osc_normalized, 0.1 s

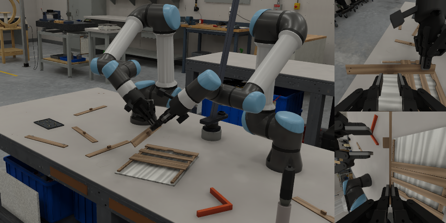R 436 -1 189, -23 66 -72, 25 -67 -70, 3. L 505 89 213, 25 -67 -70, -94 -34 -1, 32. Camera 1555 1042 698, -72 -62 -29, -66 75 3

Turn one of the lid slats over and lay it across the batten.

[0.000, 0.000, 0.000, 0.000, 0.000, 0.000, 1.00, 0.013, -0.031, -0.036, -0.007, -0.002, -0.001, 0.26]
